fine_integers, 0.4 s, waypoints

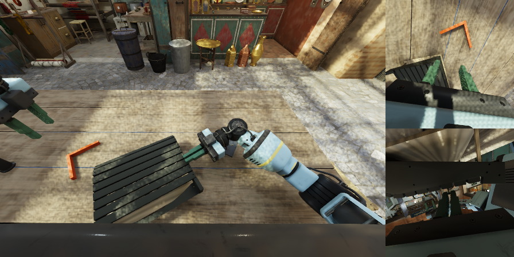R 406 19 121, -46 87 -20, -89 -47 0, 6. L 434 438 256, 0 0 -100, 100 6 0, 46. Base. Head 0 50. Camera 194 0 537, 64 0 -77, 0 -100 0
40619,1895,12096,-17361,10479,14179,620,43373,43755,25641,21514,22854,42,4569,0,0,0,16,8737

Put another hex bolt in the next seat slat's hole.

40619,1895,11896,-17387,10497,14149,16,43305,43772,25603,21517,22853,41,4569,3,-51,-3,1,8737
